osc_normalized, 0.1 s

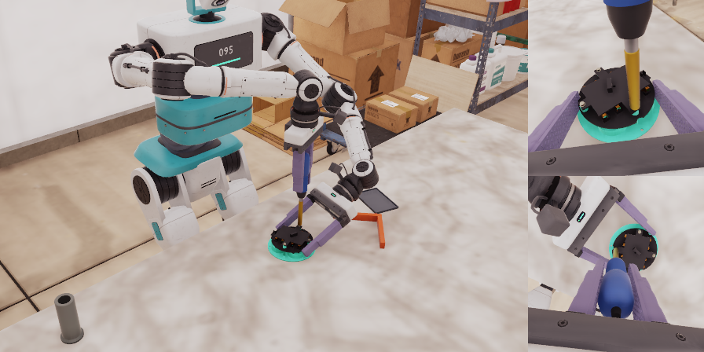R 493 -43 170, 0 0 -100, 35 -94 0, 35. L 509 -79 23, -15 -87 -48, -99 17 0, 107. Base. Camera 1320 -933 911, -63 58 -51, 67 74 1

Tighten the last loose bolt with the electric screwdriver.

[0.001, 0.000, -0.013, 0.000, 0.000, 0.000, 0.62, 0.000, 0.000, 0.000, 0.000, 0.000, 0.000, -0.59, 0.000, 0.000, 0.000]
